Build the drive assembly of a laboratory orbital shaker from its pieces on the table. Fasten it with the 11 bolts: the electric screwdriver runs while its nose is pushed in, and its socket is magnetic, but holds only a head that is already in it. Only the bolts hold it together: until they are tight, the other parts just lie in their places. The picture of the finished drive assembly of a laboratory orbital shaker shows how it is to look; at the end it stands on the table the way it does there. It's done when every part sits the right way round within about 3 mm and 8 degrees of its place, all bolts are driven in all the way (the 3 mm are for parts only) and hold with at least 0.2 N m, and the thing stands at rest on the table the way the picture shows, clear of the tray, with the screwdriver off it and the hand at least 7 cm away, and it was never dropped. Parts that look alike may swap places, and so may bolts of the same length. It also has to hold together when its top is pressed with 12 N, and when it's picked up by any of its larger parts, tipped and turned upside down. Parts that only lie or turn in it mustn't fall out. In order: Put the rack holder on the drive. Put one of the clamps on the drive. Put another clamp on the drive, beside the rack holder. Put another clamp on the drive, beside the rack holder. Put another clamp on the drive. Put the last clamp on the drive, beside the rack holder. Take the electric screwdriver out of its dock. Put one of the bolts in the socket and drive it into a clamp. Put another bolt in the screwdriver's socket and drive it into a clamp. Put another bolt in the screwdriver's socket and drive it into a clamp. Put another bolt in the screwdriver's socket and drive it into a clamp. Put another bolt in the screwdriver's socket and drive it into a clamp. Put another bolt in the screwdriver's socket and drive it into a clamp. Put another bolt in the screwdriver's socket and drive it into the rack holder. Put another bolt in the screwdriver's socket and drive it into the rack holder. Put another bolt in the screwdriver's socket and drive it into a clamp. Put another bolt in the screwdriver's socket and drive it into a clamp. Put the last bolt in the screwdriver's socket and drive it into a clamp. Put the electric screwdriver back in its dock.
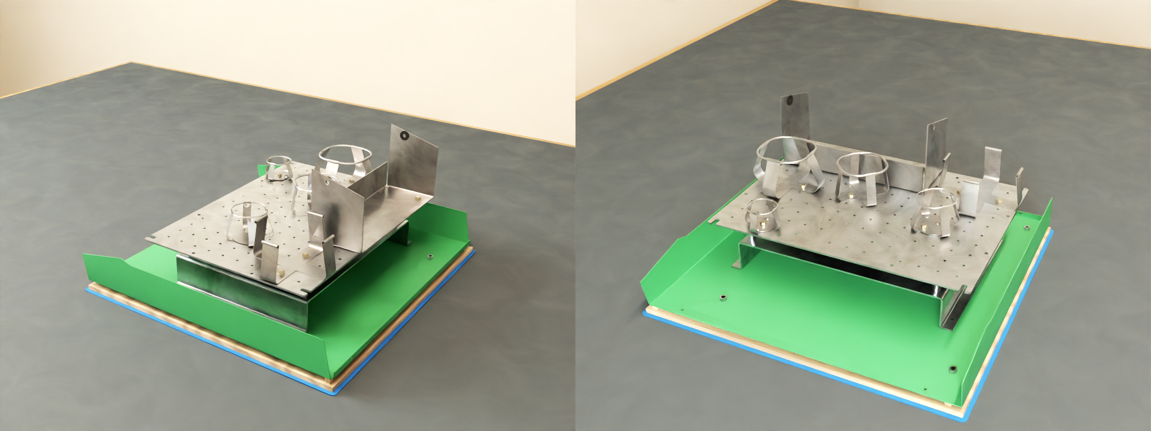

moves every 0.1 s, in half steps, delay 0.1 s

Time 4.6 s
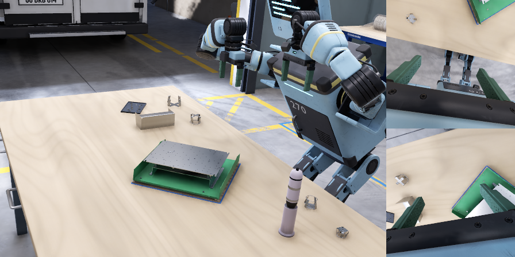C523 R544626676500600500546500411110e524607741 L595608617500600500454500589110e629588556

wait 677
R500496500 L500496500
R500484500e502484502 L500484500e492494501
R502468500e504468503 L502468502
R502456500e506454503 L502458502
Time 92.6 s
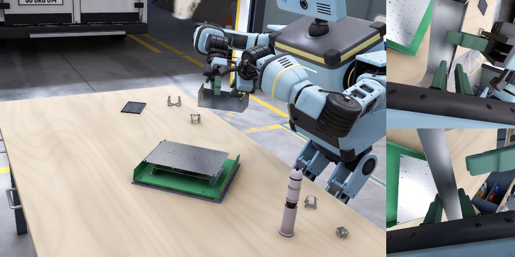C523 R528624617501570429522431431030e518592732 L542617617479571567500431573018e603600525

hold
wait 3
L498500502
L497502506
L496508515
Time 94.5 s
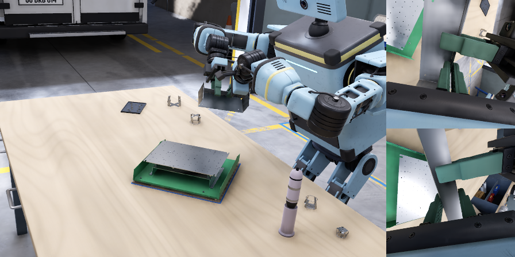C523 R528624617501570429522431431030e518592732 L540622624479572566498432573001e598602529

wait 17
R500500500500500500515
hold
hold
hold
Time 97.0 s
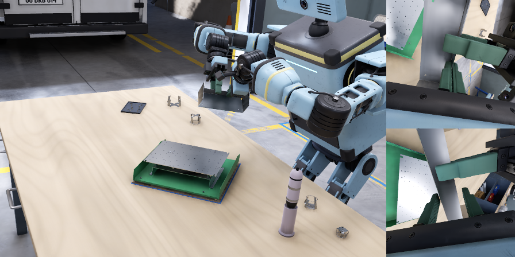C523 R528622619501570429522431431045e519591734 L540623624479572566498432573000e598602529

R496468559509510493500e522478545 L500502500
R490482574518518483500 L497508494496502501500
R482498589527528478500 L492518487492504501500
R477518602537538473500 L489534477486508498500
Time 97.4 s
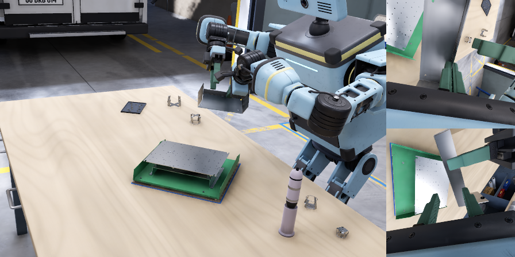C523 R526618635499579438505438421045e524587745 L539625623480574565499434575000e598602530

R474526608540544470500 L484548468477510497500
R476532610543550472500e525492535 L478564458469514498500
R478536610543552476500 L473572449465518497500e478498519
R478538610544554480500e520498528 L470574443463520497500
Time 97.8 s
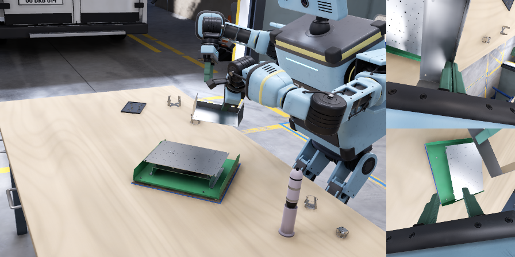C523 R521623658499593464465466413045e529586753 L534637614487586550507451587000e595601533

R478540610544554482500 L470582439461520495500
R477522598539550491500 L464568440459520497500
R481524583535544493500 L466584440459520495500
R484516561526532497500 L466578444461520497500
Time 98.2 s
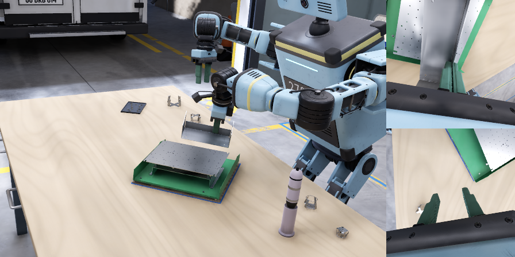C523 R516630679500600492433494426045e533587757 L527655601497597524520477595000e589602540

R489510538516520498500 L469570450466518499500
R494504517 L474556459471514498500
L482542470478510499500
R500500500 L489536481486506500500
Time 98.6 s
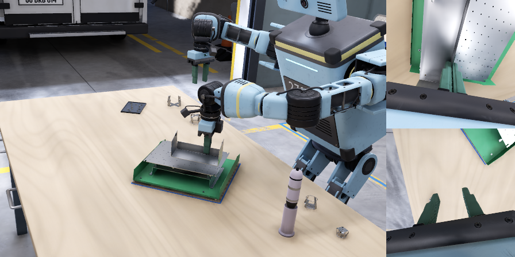C523 R515631684501600499427500432045e534588758 L521668592501600503530497595000e584604547

L495532491492504501500e493506507
Re500496500 L497524496
L498514500
hold
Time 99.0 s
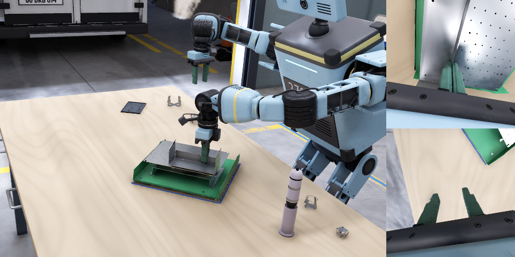C523 R515630684500600499427500432045e534587758 L520673591500600499532501595000e583605549

L502504502
L500498500
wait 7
L500500500
L500502500500498500500
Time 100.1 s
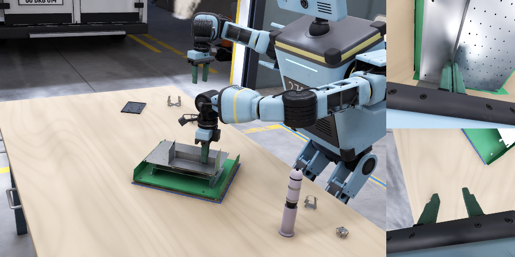C523 R515631684501600499427500432045e534587758 L521674591500600499532500595000e583605549

L500504502
L500504502
hold
L500502500
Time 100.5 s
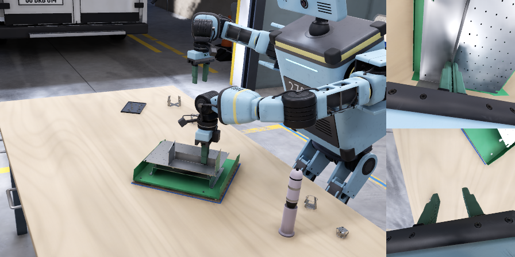C523 R515631684501600499427500432045e534587758 L521675591501600499531500595000e583606549

L500504500
L500504500
hold
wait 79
L500502500500500500514
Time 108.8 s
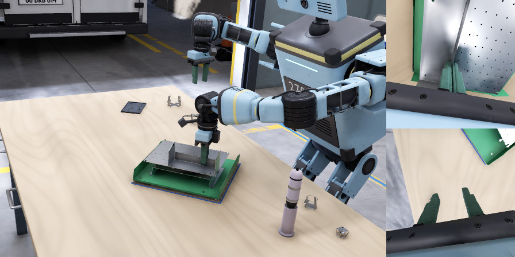C523 R515631684501600499427500432045e534587758 L521675591500600500531500595000e583606549

L500502500500500500513
hold
hold
L500500500
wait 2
L500494500
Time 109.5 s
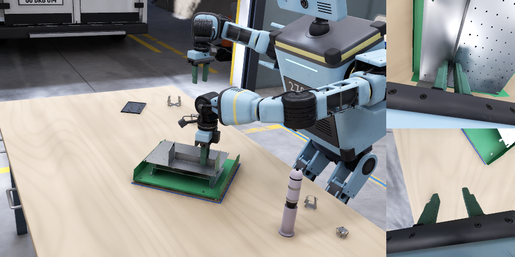C523 R515631684501600499427500432045e534587758 L521675591500600500531500595014e583606549

L502486500
L502472500
L500458500500500500533
L500446500
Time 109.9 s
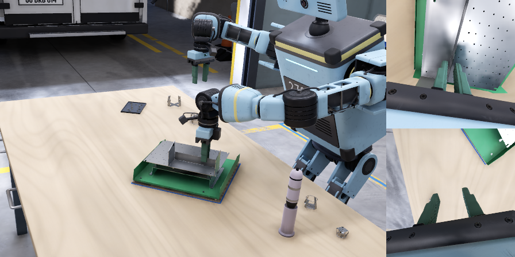C523 R515631684501600499427500432045e534587758 L521670591500600499531500595016e583603548

L502438500502500498500
L509442493502496498500
L522448485504490497500
L541460472507482495500
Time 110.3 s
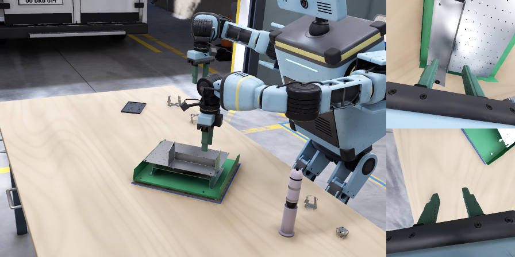C523 R515631684501600499427500432045e534587758 L523657590501600501528499596047e585598544

L553470461511476492500e542486440
Re500500500 L566476451513472492500
L574472448515468490500
L578468445515464490500
